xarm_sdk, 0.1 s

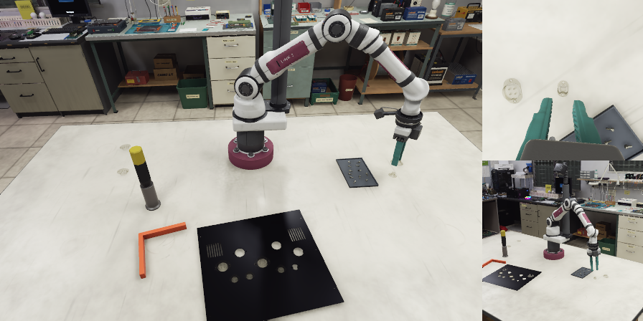R 142 471 72, 0 8 -100, 75 -66 -5, 23. Camera 883 -28 675, -78 -1 -62, 2 100 -3
arm.set_servo_cartesian([142.1, 471.5, 72.2, -176.9, -3.4, 48.5])
arm.set_gripper_position(246)

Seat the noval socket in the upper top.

arm.set_servo_cartesian([142.0, 472.6, 71.5, -176.6, -1.8, 30.5])
